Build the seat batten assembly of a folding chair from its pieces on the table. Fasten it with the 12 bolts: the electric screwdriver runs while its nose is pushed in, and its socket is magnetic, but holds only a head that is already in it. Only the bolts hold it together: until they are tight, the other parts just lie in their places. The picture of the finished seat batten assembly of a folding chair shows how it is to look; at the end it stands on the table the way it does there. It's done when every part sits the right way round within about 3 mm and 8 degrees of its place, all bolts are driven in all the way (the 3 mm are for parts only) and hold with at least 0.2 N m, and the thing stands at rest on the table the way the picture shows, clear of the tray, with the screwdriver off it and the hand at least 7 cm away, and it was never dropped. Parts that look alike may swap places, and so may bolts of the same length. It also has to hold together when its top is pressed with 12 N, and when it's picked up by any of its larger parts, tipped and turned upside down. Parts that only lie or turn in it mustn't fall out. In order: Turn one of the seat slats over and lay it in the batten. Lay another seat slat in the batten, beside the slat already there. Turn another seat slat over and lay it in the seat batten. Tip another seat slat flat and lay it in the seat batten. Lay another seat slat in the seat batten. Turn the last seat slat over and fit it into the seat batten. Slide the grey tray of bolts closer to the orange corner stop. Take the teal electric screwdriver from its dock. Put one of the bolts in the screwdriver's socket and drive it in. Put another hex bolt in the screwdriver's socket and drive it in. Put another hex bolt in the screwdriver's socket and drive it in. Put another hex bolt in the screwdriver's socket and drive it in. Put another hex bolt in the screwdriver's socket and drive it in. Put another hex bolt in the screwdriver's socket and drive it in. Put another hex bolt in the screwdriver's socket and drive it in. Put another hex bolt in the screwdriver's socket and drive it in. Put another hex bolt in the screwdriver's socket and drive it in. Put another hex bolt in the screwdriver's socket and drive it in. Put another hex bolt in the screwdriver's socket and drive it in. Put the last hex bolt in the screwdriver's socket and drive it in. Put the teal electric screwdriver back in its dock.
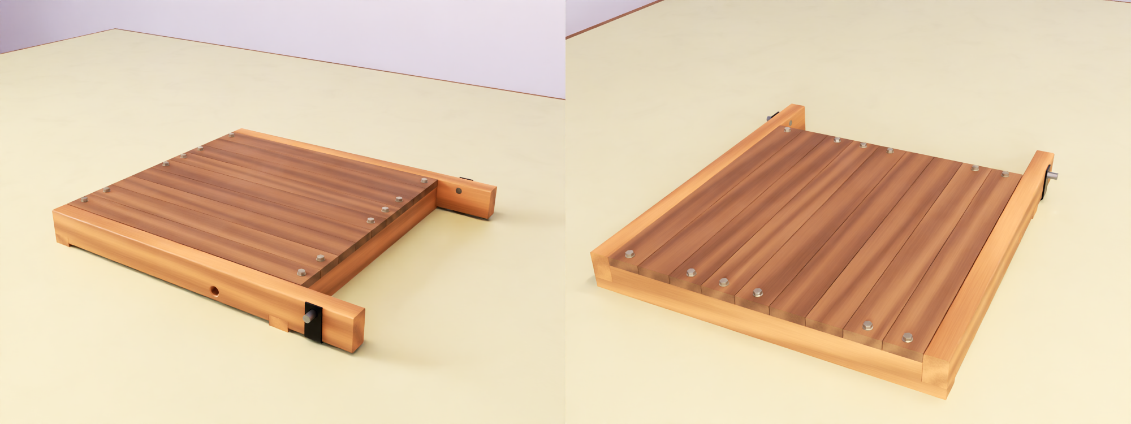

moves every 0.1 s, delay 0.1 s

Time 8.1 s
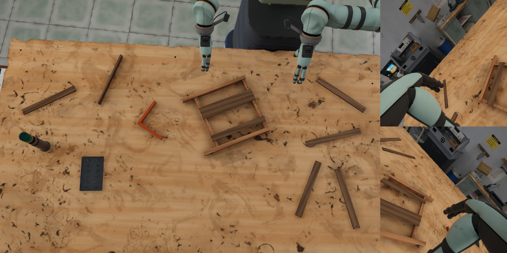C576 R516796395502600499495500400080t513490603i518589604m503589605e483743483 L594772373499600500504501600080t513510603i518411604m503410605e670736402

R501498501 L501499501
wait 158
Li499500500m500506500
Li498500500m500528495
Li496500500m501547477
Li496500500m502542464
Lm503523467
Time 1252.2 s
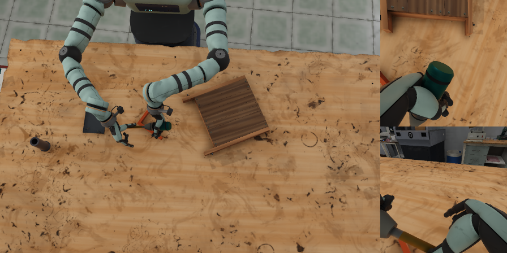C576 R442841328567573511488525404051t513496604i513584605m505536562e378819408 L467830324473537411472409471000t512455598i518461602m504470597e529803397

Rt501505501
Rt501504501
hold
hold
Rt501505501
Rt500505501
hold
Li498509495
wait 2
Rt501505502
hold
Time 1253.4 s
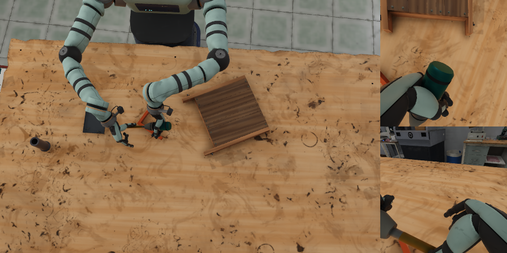C576 R442841328567573510488525404053t513495604i513584605m505536562e378819408 L467830324473537411472409471000t512455598i518461602m504470597e529803397

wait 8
Rt501506501
hold
hold
hold
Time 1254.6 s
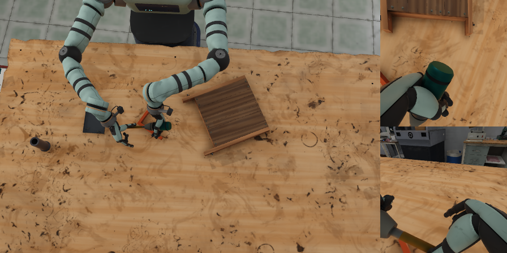C576 R442841328567573511488525404052t513495605i513584605m505536562e378819408 L467830324473537411472409471000t512455598i518461602m504470597e529803397

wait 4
Rt501505500
hold
Rt501504500
Rt501504501
hold
hold
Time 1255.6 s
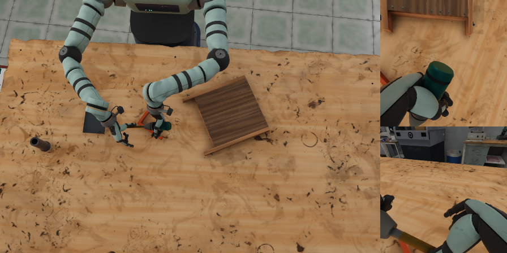C576 R442841328567573511488525404053t513495604i513584605m505536562e378819408 L467830324473537411472409471000t512455598i518461602m504470597e529803397

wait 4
R501498504 Li498508496
R501497507t500505501
R501495510
R502495513t500504501
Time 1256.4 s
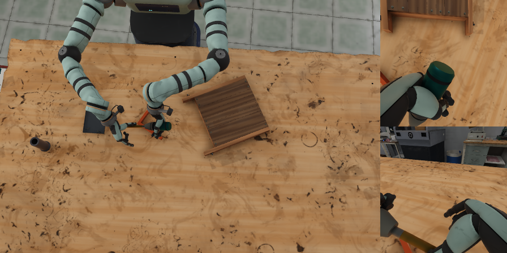C576 R443841329567573510488525404051t513496604i513584605m505536562e376819409 L467830324473537411472409471000t514455598i521461601m504470597e530803397

R502495514
R502496513t500501500
R502496510t500498500
R501496507t500496499
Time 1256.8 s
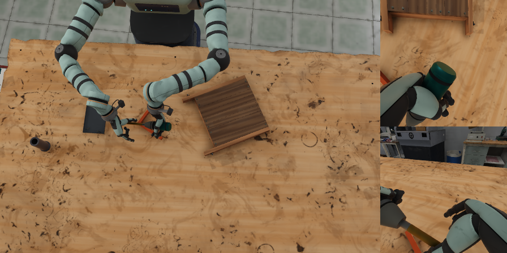C576 R443840334567574510488525404048t513499605i513584605m505536562e373818410 L467830325472537411472409471000t514455598i521461601m504470597e530803397

hold
hold
hold
hold
hold
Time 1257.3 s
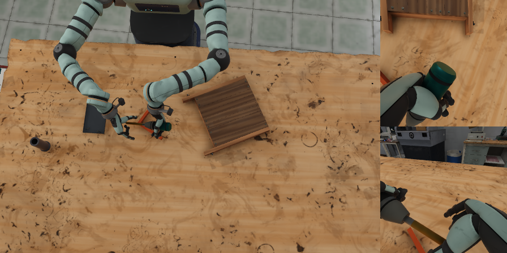C576 R443839335567573511488525404052t513495604i513584605m505536562e373818410 L467830325472537412472409471000t514455598i521461601m504470597e530803397

hold
hold
Lt503490496i495508496
hold
hold
Lt504490495
Li495509495
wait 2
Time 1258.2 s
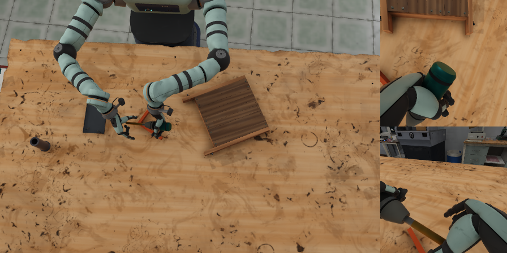C576 R443839335567573511488525404052t513495604i513584605m505536562e373818410 L467830325472537412472409471000t513455598i520461602m504470597e530803397

hold
hold
hold
hold
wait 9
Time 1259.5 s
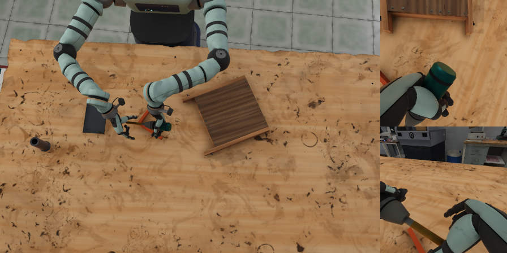C576 R443839335567573511488525404052t513495604i513584605m505536562e373818410 L467830325472537412472409471000t513455598i519461602m504470597e530803397

hold
hold
hold
hold
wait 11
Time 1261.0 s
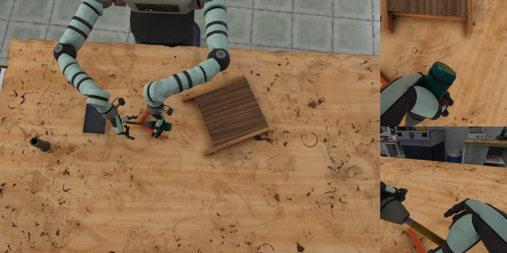C576 R443839335567573511488525404052t513495604i513584605m505536562e373818410 L467830325472537412472409471000t513455598i519461602m504470597e530803397

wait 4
R499496501
R496492501
R491487500
R486484500
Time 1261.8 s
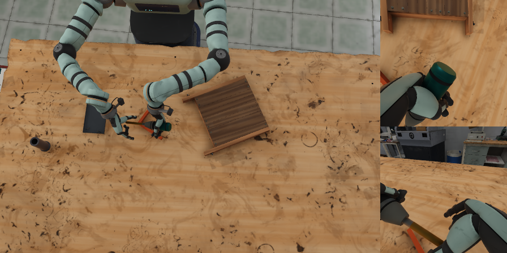C576 R442837335567573511488525404052t513495604i513584605m505536562e372817411 L467830325472537412472409471000t513455598i519461602m504470597e530803397

R478482502
R471480504
R468481507
R468485510
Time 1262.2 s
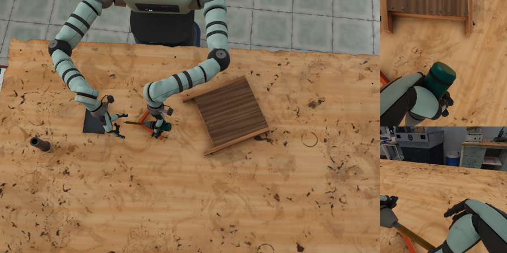C576 R431830336567573510488525404052t513495604i513584605m505536562e366813414 L467830325472537412472409471000t513455598i519461602m504470597e530803397

R475489510
R484493507
R492495504
hold
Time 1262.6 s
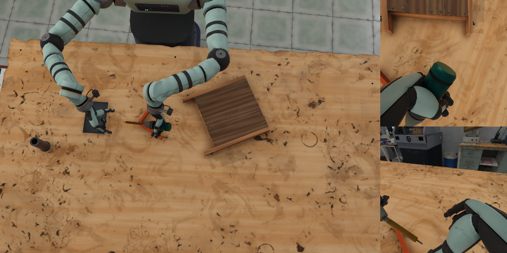C576 R421826339567573510488525404052t513495604i513584605m505536562e360812418 L467830325472537412472409471000t513455598i519461602m504470597e530803397

hold
hold
hold
B499501500
